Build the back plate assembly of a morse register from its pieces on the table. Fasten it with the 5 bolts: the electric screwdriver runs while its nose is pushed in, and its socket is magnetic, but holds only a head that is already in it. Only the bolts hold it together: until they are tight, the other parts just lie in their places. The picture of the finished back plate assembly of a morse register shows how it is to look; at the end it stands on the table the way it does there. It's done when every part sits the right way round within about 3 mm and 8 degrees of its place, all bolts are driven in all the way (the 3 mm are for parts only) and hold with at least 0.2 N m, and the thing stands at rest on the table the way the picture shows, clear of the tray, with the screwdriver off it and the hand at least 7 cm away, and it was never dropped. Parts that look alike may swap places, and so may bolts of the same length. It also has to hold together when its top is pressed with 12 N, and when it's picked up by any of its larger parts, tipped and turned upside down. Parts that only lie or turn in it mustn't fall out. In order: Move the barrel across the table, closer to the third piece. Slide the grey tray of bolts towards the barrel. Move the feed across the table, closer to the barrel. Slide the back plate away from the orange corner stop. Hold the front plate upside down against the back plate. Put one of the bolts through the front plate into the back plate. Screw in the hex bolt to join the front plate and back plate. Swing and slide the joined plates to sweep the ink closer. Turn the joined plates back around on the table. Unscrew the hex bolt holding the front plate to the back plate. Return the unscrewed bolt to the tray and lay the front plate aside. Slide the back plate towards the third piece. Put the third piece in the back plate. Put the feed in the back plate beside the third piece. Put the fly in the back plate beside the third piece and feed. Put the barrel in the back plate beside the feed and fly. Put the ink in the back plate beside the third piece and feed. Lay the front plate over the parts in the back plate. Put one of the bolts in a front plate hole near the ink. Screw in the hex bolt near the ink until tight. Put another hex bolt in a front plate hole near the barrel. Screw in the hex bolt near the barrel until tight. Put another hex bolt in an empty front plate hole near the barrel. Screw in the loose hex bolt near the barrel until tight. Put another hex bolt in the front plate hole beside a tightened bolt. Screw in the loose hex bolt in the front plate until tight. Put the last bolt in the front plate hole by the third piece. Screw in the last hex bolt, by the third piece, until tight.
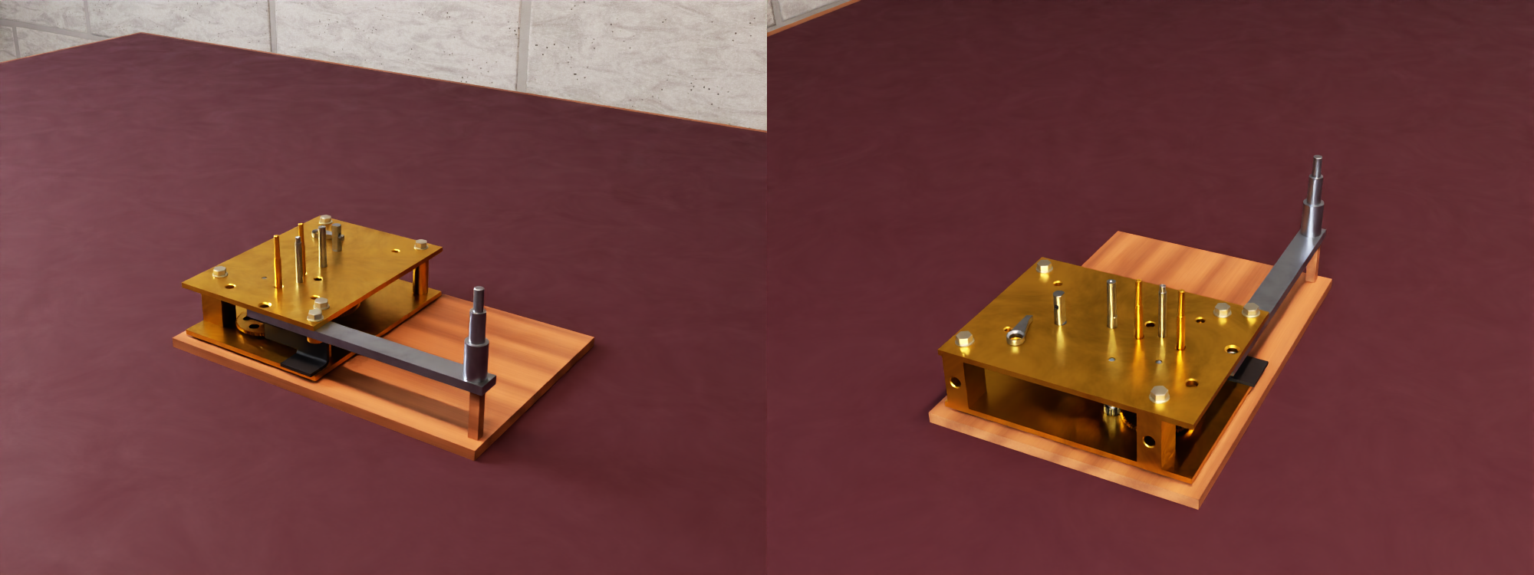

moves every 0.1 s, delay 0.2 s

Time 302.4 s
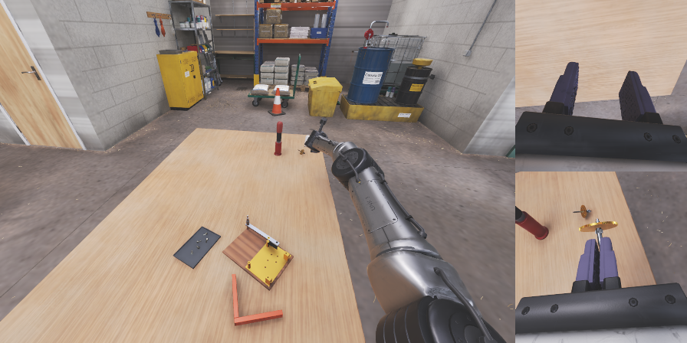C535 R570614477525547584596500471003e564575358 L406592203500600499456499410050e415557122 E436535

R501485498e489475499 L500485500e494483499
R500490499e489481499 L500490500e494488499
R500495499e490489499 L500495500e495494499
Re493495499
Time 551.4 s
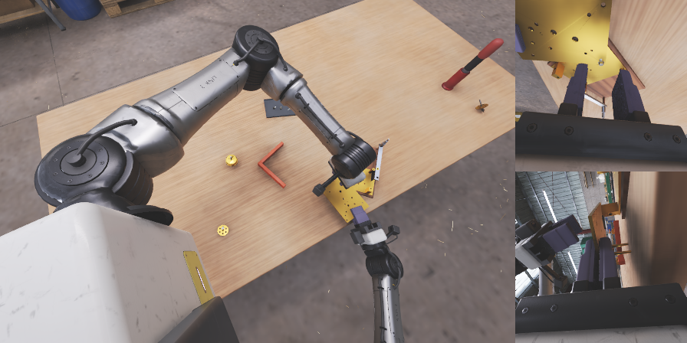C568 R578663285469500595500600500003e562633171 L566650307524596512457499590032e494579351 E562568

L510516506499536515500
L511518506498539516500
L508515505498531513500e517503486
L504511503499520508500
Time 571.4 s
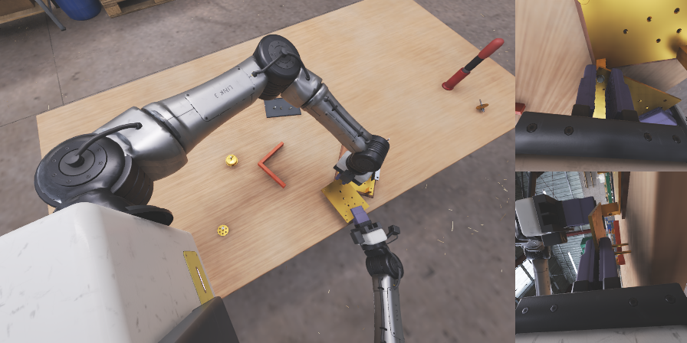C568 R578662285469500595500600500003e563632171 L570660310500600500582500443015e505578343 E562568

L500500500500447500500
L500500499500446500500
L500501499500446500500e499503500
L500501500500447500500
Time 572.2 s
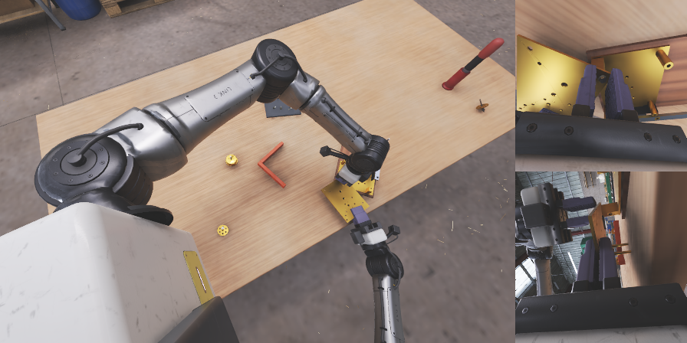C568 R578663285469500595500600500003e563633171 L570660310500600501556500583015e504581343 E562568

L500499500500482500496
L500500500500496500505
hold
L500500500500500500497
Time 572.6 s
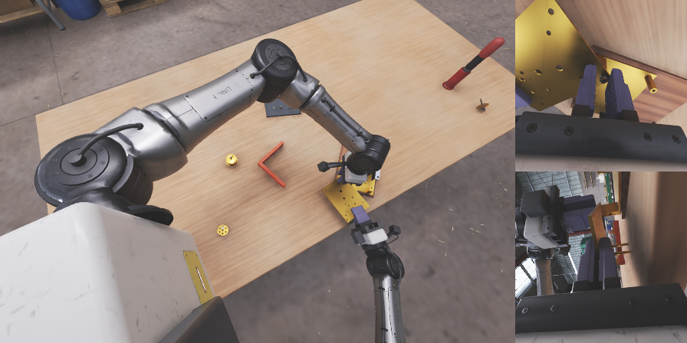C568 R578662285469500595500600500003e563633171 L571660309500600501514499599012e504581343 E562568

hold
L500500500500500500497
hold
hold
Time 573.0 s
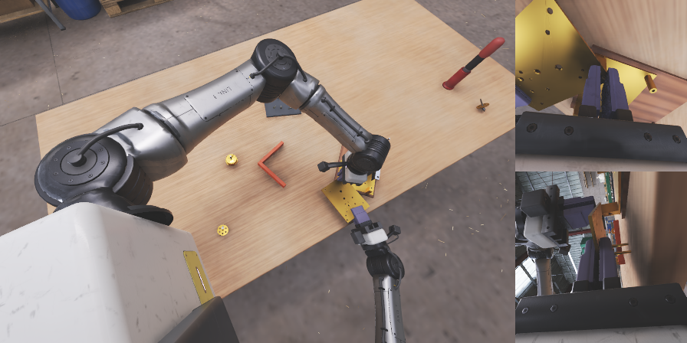C568 R578662284469500595500600500003e563633171 L571660309500600501514499599006e504581343 E562568

hold
L500500500500514500500
L500501500500535500500e501497499
L499501500500549500500
L499501500500552500500
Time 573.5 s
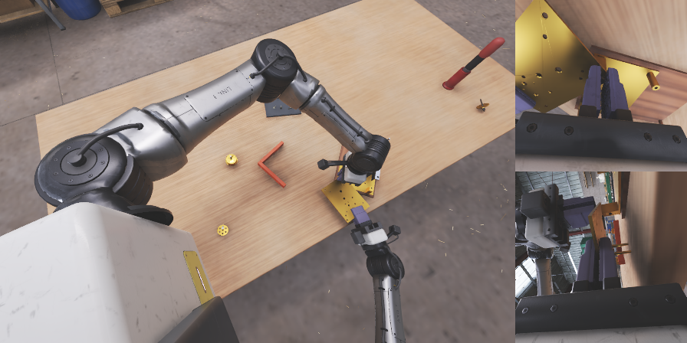C568 R578662284469500595500600500003e563633171 L571660309500600501528499596006e504581343 E562568

L499501500500553500500e502497500
L499501500500553501500
L500501500500553501500
L500501500500553500500e501497499
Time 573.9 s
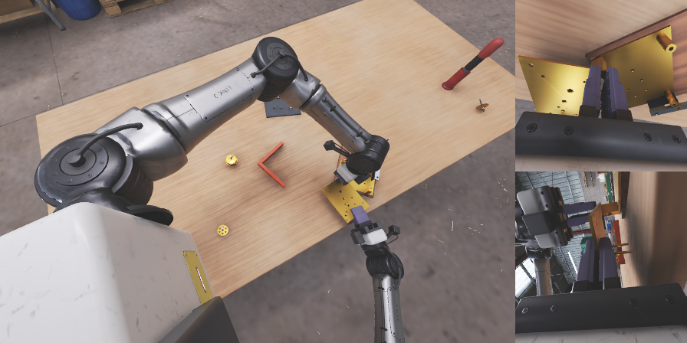C568 R578662284469500595500600500003e563633171 L570660310500600500587499549006e504580343 E562568

L500501501500553500500
L500501501500554500500
L500501501500553500500e501497500
L500501501500553500500
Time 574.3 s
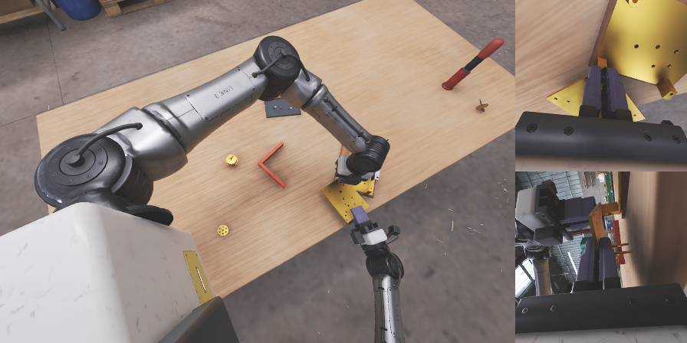C568 R578663284469500595500600500003e563633171 L570661310500600500596500473006e505579343 E562568

L500501500500553500500
L500501501500553499500e501498499
L500501501500553499500
L501501501500553500506
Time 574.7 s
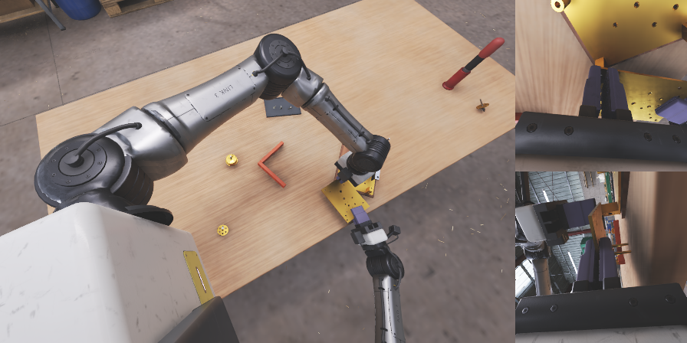C568 R578662284469500595500600500003e563633171 L571660310500600500548500412006e505578343 E562568

L501501501500540500500
L501500501500519500500
hold
hold
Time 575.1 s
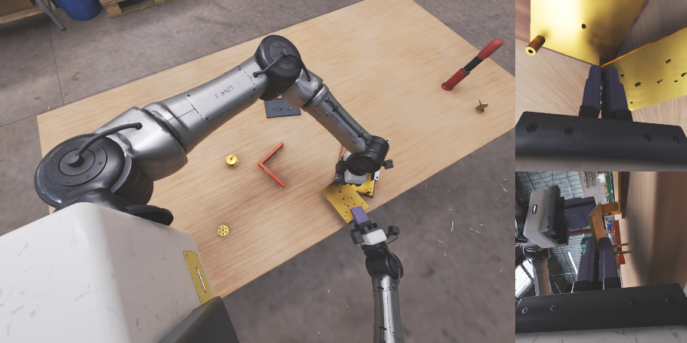C568 R578664284469500595500600500003e562633171 L571661310500600500486500401006e505579343 E562568

L501500500
hold
hold
hold
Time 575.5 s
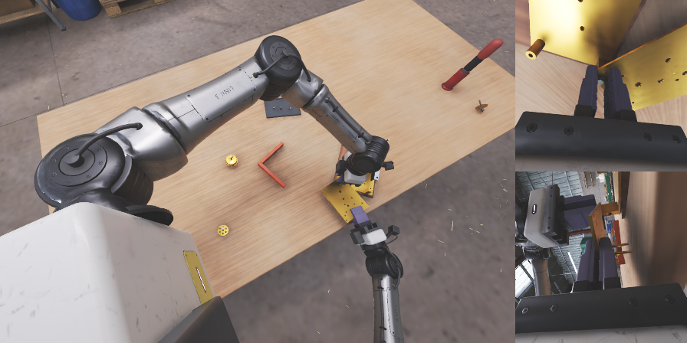C568 R578663285469500595500600500003e562633171 L571662310500600500485500401012e506579342 E562568

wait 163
L500500501500495500500
L499500501500474500500e500498501
L499500501500454500500
L500499500500445500500
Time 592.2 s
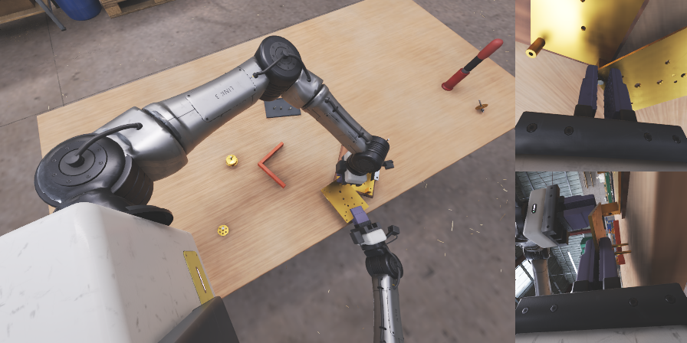C568 R578663285469500595500600500003e562633171 L571662311500600500492500400012e506579342 E562568

L500499500500444500500e499500501
L500500500500444500500
L500500500500444500500
L500500500500443500500e499501500
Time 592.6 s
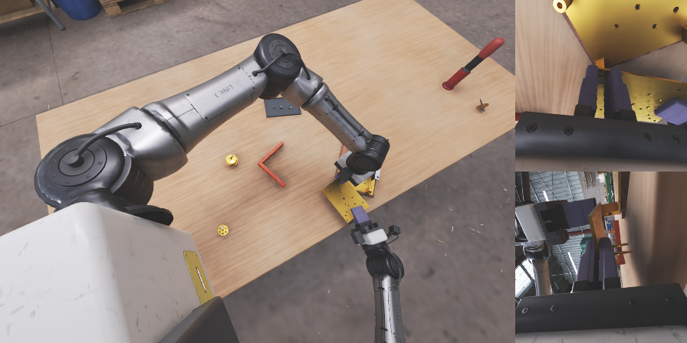C568 R578662285469500595500600500003e563633171 L571660311500600500566500425012e505578343 E562568

L500500500501443500500
L501500500500443500500
L500501500500443500500e499503500
L500500500500444500500
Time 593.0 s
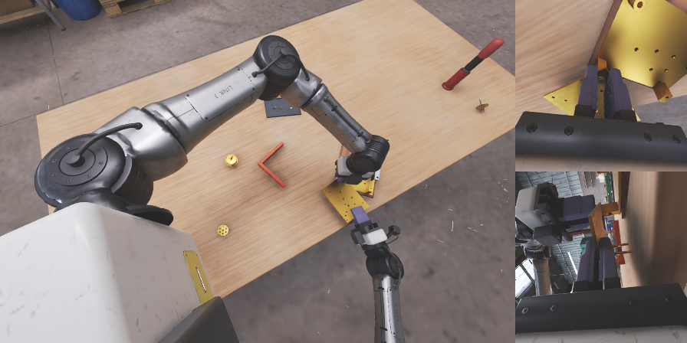C568 R578663285469500595500600500003e563633171 L570661310500600501600500499012e505579343 E562568

L501499500500444500500
L500500501500443500500e499502500
L500500500500444500500
L500500500500444500500
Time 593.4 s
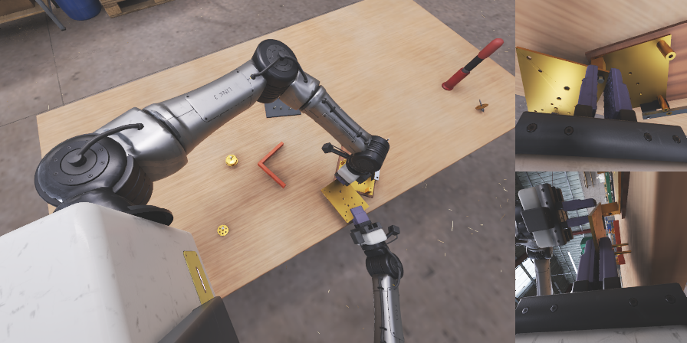C568 R578663285469500595500600500003e562633171 L571661310500600501567500574012e504581343 E562568

L500500500500443500500e499503501
L500499500500443500500
L500499500500443500500e499502501
L499500500500444500500
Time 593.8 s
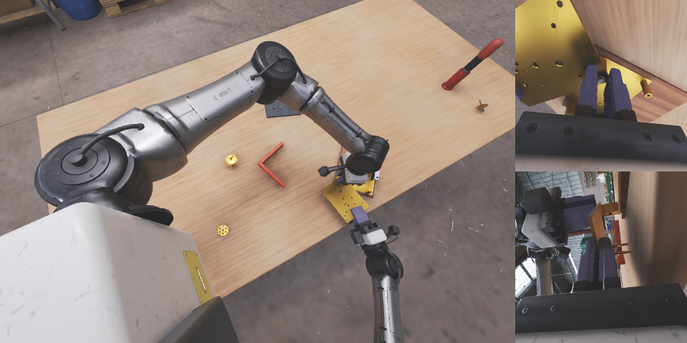C568 R578663285469500595500600500003e562633171 L571661309500600501490499600012e504582343 E562568

L500500500500444500500
L500501500500443500500e499503500
L500500501500443500500
L500500501500444500500
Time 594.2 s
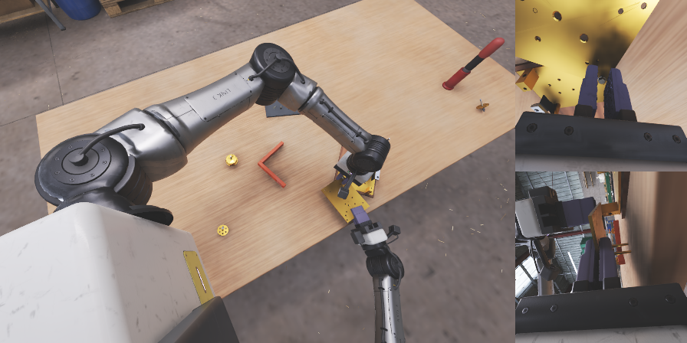C568 R578662285469500595500600500003e563633171 L571660309499600500420499560012e503583343 E562568

L500500500500444500500e498504500
L500500500500443500500
L501499501500448499497
L500500501500469500505
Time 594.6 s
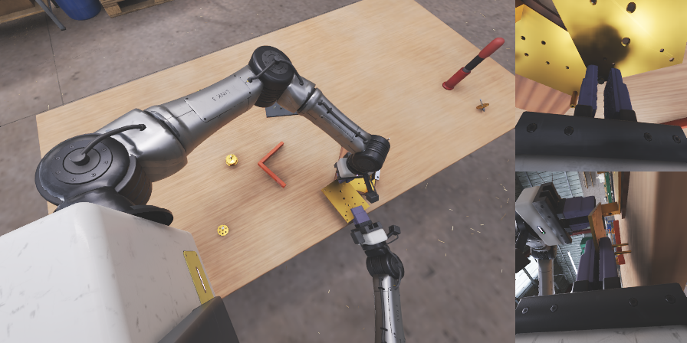C568 R578663285469500595500600500003e563633171 L572661310499600500402499480012e502585344 E562568

L499500500500489500500
hold
hold
hold
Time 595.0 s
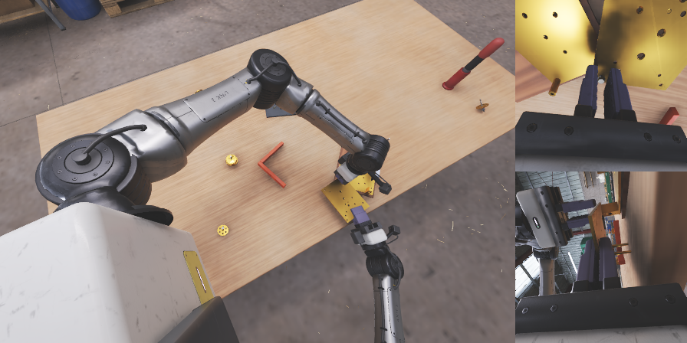C568 R578663285469500595500600500003e563633171 L571660310500600499417500444012e502587344 E562568

L500500500500501500505
hold
L500500500500505500500e502496500
L500500500500526500505
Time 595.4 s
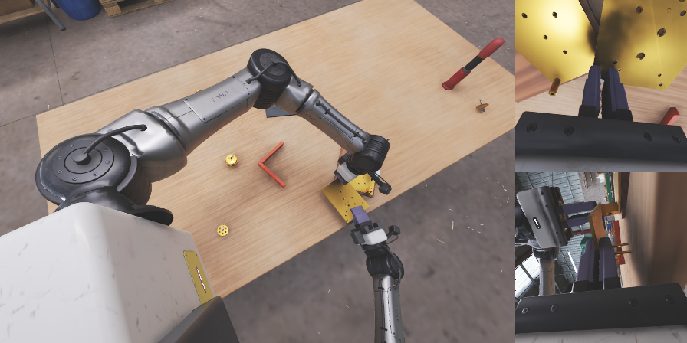C568 R578663285469500595500600500003e563633171 L571660310500600499416500445006e501587344 E562568

L500500500500548500500
L500500500500557500500e503494499
L500500500500558500500
L501500500500559500500
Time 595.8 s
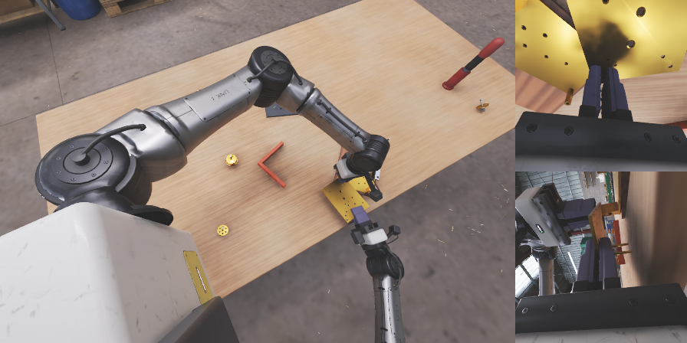C568 R578662285469500595500600500003e563633171 L571660310500600500401500489006e502585344 E562568

L500500500500559500500e502495499
L500500500500559500500
L500500500500559500500
L500500500500559500500e502496500
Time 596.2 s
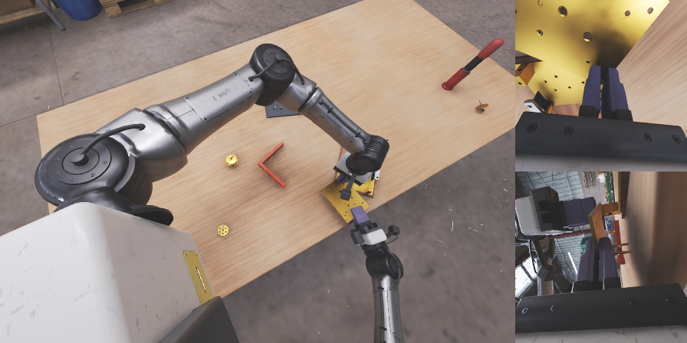C568 R578663285469500595500600500003e562633171 L571661309500600500428500569006e503584343 E562568

L500500500500559500500
L500500500500559500500
L500500500500559500500e502496499
L500500500500559500500
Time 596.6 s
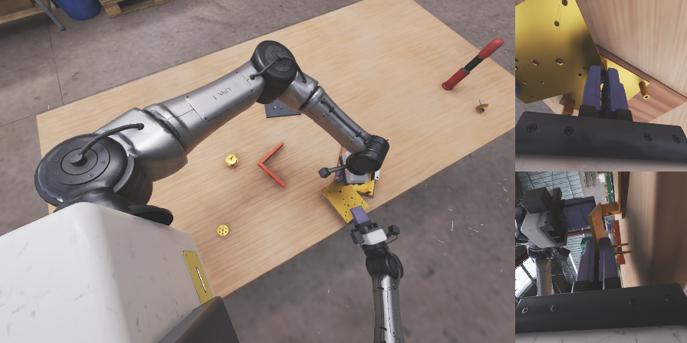C568 R578663285469500595500600500003e562633171 L571661309500600500507500600006e504582343 E562568

L500500500500559500500
L500500500500559500500e502496500
L500500500500559500500
L500500500500559500500
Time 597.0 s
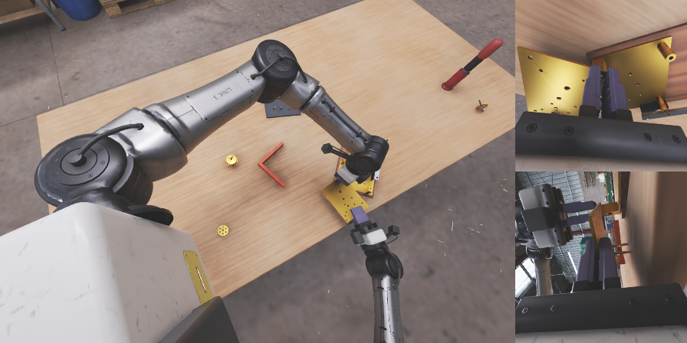C568 R578663284469500595500600500003e562633171 L570661310500600500581500559006e504581343 E562568

L500500500500559500500e502496499
L500500500500559500500
L500500500500558500500
L500500500500559500500e501497500
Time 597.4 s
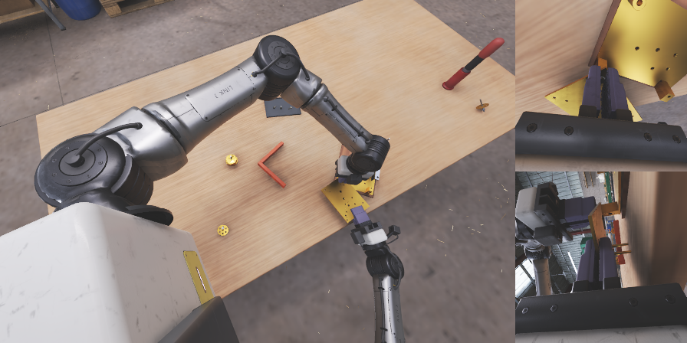C568 R578663284469500595500600500003e563633171 L570661310500600500597500476006e505579343 E562568

L500500500500559500500
L500500500500559500500e501496500
L500500501500553500514
L500500501500532500506
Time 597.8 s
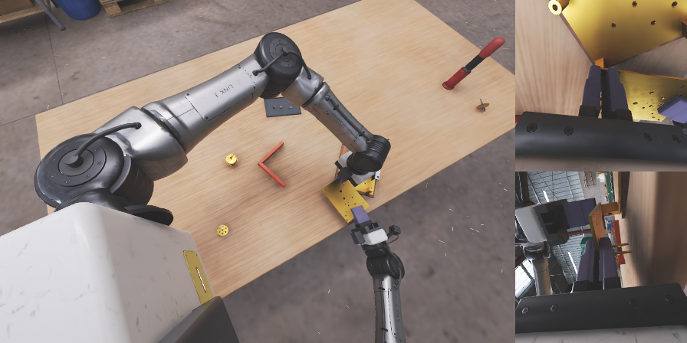C568 R578662284469500595500600500003e563633171 L571660310500600500544500410006e505577343 E562568

L500500501499511500500
hold
L500500500500500500500
hold
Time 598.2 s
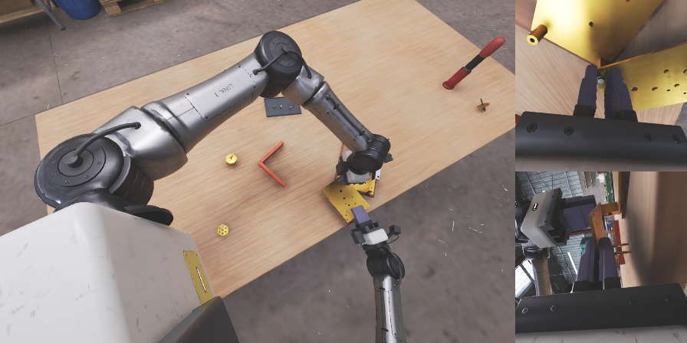C568 R578662285469500595500600500003e563633170 L571660311500600499506499400012e506577343 E562568

hold
hold
hold
hold
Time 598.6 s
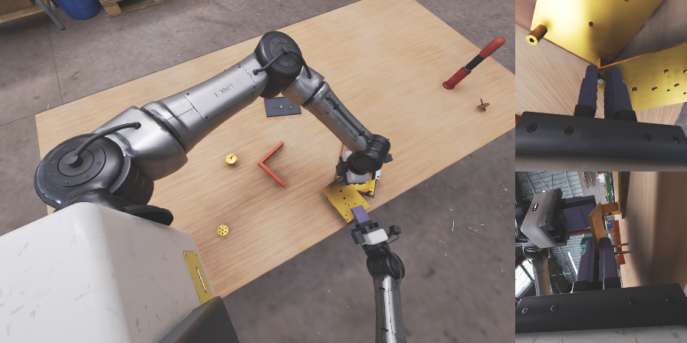C568 R578662285469500595500600500003e563633170 L571660310500600500506500400012e506577343 E562568

hold
hold
hold
hold
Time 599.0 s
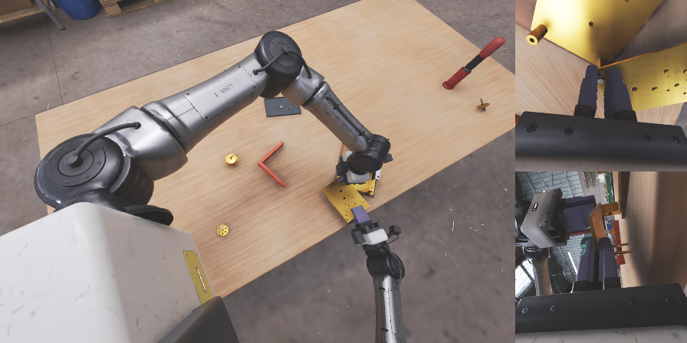C568 R578662285469500595500600500003e563633170 L571660310500600500506500400012e506577343 E562568

hold
hold
hold
hold
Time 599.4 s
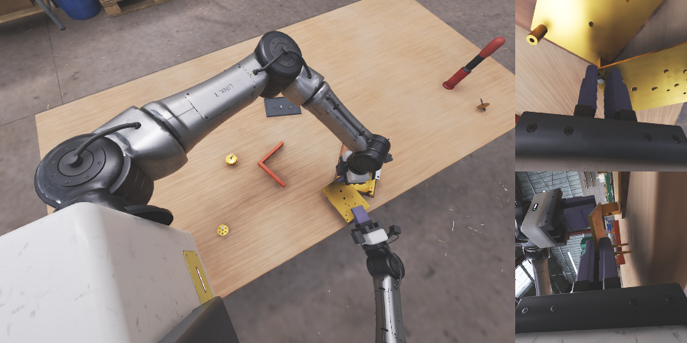C568 R578662285469500595500600500003e563633170 L571660310500600500506500400012e506577343 E562568

hold
hold
hold
hold
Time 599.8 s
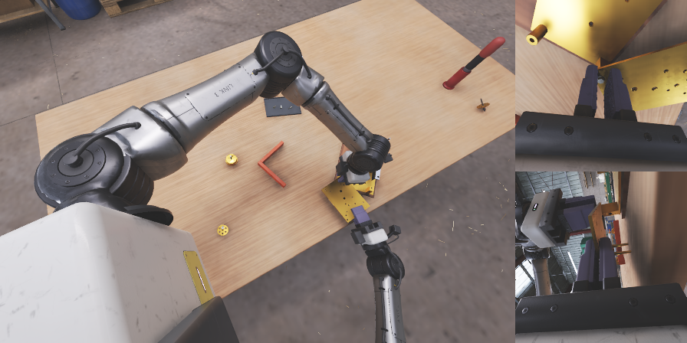C568 R578662285469500595500600500003e563633170 L571660310500600500506500400012e506577343 E562568

hold
hold
hold
hold
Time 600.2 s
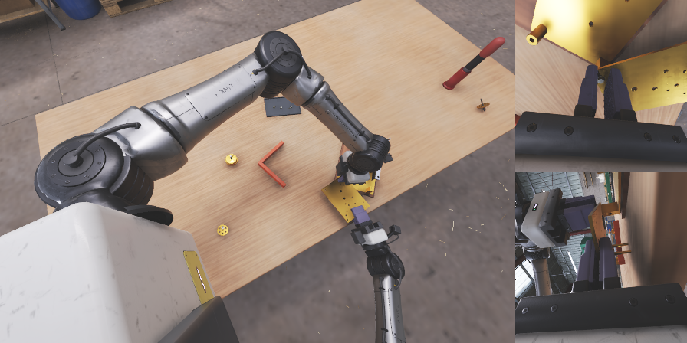C568 R578662285469500595500600500003e563633170 L571660310500600500506500400012e506577343 E562568

hold
hold
hold
hold
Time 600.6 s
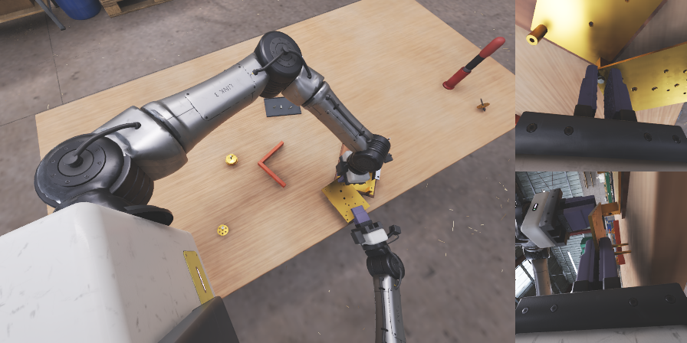C568 R578662285469500595500600500003e563633170 L571660310500600500506500400012e506577343 E562568

hold
hold
hold
hold
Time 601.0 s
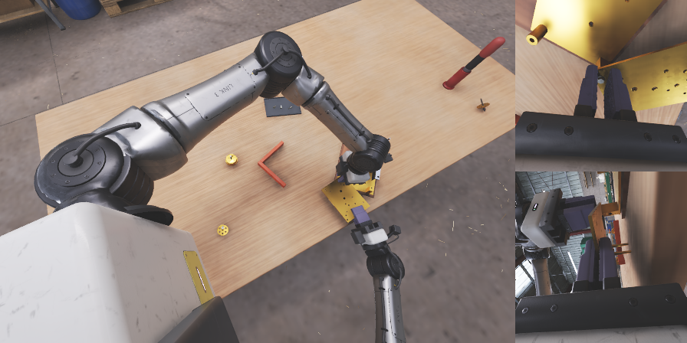C568 R578662285469500595500600500003e563633170 L571660310500600500506500400012e506577343 E562568

hold
hold
hold
hold
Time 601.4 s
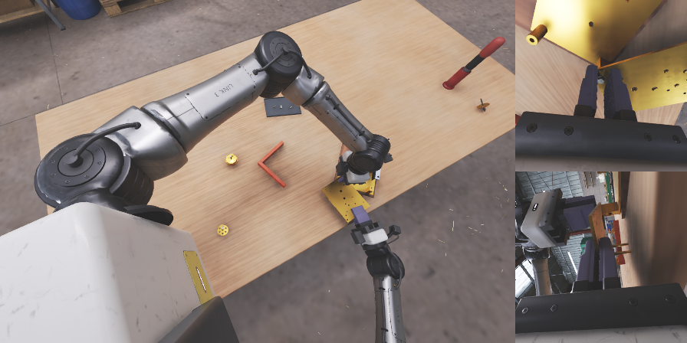C568 R578662285469500595500600500003e563633170 L571660310500600500506500400012e506577343 E562568

L501500501500485500500
L501500501500461500500e500499499
L500500500500446500500
L500500500500442500500
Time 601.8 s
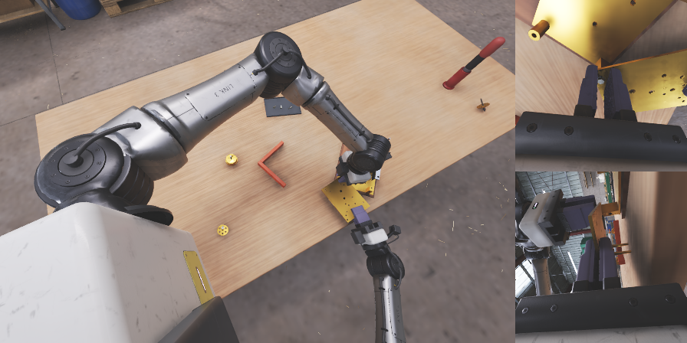C568 R578662285469500595500600500003e563633170 L571660311500600500522500402012e505577343 E562568

L500501500500441500500e499502501
L500500500501441500500
L500499500501442500500
L500499500500441500500e499502500
